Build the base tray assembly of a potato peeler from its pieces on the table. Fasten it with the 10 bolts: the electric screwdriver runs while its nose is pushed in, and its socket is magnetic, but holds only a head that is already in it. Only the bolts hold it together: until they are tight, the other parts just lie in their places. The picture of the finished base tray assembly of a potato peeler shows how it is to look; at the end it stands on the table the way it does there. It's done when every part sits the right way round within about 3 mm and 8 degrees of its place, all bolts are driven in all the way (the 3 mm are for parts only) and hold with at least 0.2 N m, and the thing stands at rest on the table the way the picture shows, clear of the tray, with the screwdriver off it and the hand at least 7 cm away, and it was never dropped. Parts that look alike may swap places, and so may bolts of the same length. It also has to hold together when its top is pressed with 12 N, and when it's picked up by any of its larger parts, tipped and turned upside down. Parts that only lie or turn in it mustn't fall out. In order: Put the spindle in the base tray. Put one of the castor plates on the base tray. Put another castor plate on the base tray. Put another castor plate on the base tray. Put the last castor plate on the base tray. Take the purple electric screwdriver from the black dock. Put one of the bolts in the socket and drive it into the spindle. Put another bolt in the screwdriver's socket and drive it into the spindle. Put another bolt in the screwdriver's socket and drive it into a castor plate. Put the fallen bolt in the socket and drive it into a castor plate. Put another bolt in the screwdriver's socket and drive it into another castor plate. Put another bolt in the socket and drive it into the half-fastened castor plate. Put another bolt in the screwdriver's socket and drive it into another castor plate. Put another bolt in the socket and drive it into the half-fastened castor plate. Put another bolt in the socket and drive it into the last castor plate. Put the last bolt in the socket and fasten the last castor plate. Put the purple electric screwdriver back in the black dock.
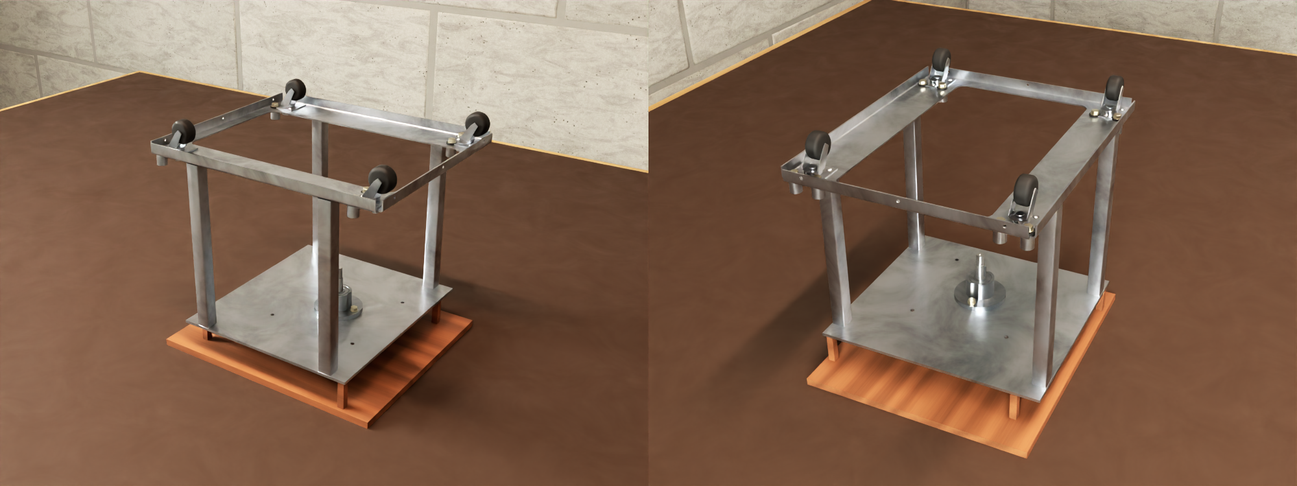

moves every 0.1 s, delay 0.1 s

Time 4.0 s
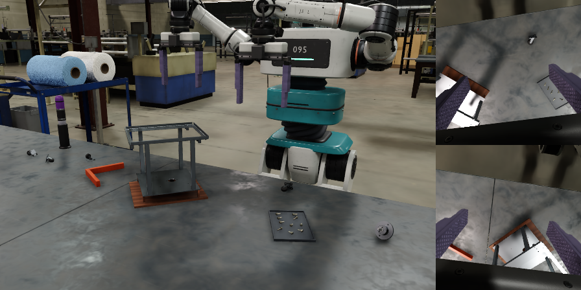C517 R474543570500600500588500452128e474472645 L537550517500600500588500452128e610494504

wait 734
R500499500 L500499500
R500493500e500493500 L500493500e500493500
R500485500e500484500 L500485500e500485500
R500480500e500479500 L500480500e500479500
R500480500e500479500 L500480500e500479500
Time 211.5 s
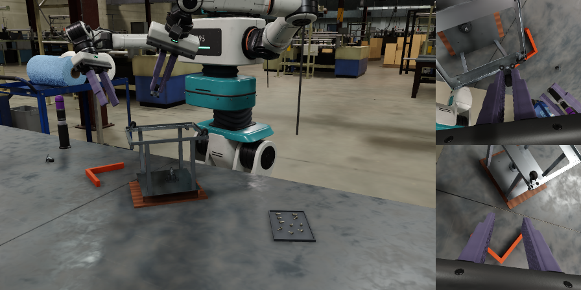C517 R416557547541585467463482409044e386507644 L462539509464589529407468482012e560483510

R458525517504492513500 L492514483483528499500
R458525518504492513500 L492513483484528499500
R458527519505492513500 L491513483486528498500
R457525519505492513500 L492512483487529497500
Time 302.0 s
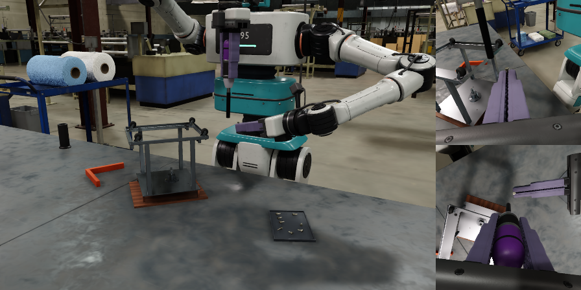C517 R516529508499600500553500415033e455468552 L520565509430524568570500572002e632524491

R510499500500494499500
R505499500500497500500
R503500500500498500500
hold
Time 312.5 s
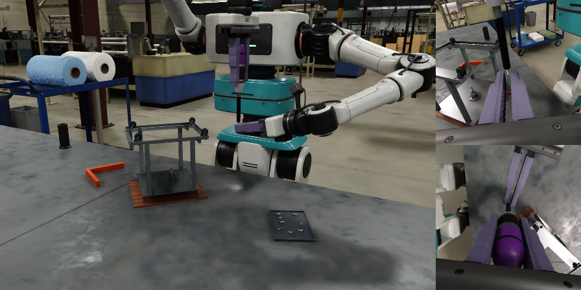C517 R520532509500600500441500420033e461459556 L520565509430524568569500572009e632524491

R500492500 L507501494
R498488501 L510503489501499497500
R493489501 L511506486503497493500
R484492502 L511509484506494486500
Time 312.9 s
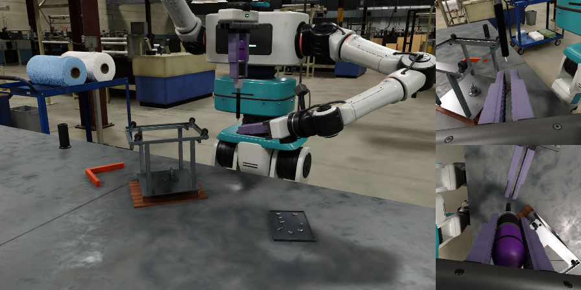C517 R519529509500600500441500420033e461458557 L523566506430525567568496573009e633524492

R473496504 L510511482509491476500
R464499505 L510514480512488469500
R459500505 L510517478515484465500
R457499504501500501500 L511518476515481463500
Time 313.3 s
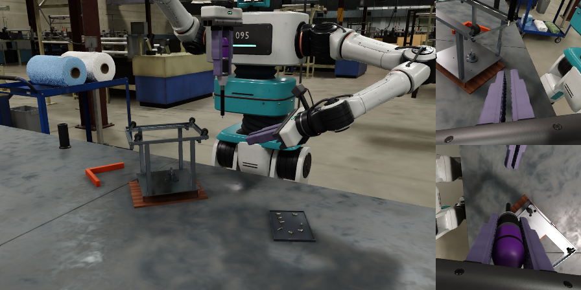C517 R506528511500600499441500420033e452458561 L528572497433541562548461579009e634520492

R456499504 L512518476514479463500
R456499505e475504520 L513519476514477465500e495486494
R456499505 L513518475513474466500
R461500503 L512517475511472466500
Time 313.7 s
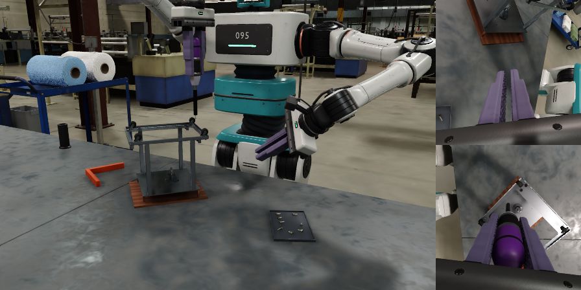C517 R487528513500600500441500420033e439461569 L534580486443563552491431572009e633514489

R470505502 L513517476510470467500
R480512501 L514518475508468469500
R489521501 L514518475506467471500
R496527500500499500500e495508499 L514517475505465473500
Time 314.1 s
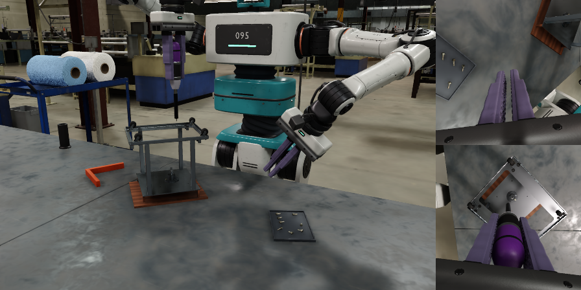C517 R474532513500600500441500419033e432464575 L540588475457581539431442543009e630510487

R499530499 L515516475504463474500
R500531499 L515515475502462476500e489489494
R501532500 L515516475500461478500
R500531500 L515516475498461479500
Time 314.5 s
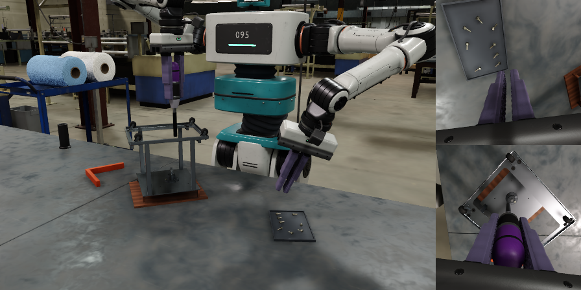C517 R474546513499600500441500419033e429468573 L547595464473593524404474492009e626506485

R499531501 L514515475497460481500
R499531501 L512513476496463484500
R501532501 L510512480495470487500e483494493
R502529499 L507513486496478491500
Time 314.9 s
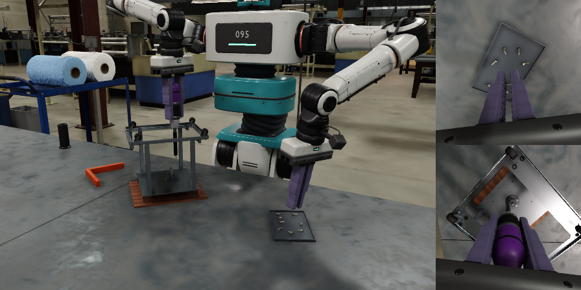C517 R474561513500600500441500419033e428475570 L552602454490599508420497440009e620503482

R501523499 L503516493498487495500
R501517499 L502518498499494497500
R500511500 L500513499
R500506500 L499508500
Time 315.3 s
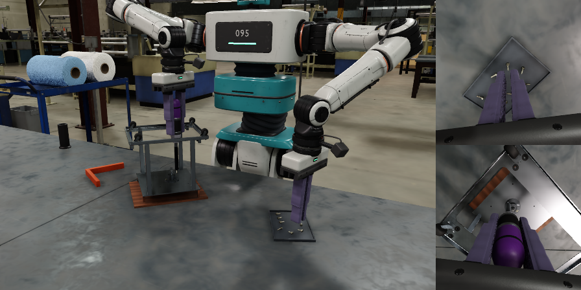C517 R474571513500600500441500419033e428480567 L554609451496600504432501427009e613504479

R500502501 L500505500
R501501501
hold
hold
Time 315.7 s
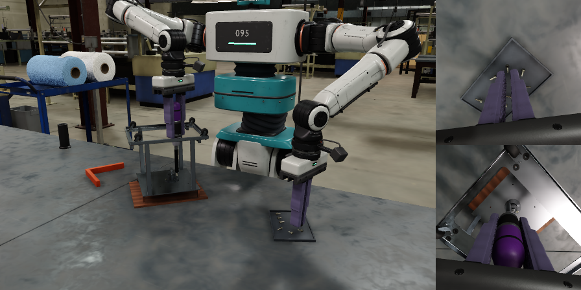C517 R474572513500600500441500419033e427480567 L554610451496600504432500427009e613505479

hold
hold
L500500500
hold
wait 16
